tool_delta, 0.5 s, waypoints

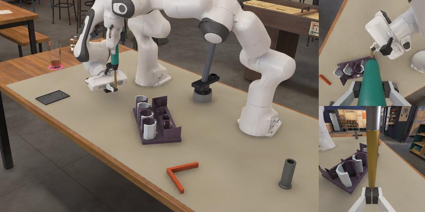R -187 770 1643, 57 22 -79, -81 0 -59, 2. L -182 566 1634, 0 100 0, 7 0 100, 36. Camera 888, 2 46 89, 100 -4 0

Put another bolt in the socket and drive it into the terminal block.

R500500500500500500507 L500500501500500500490
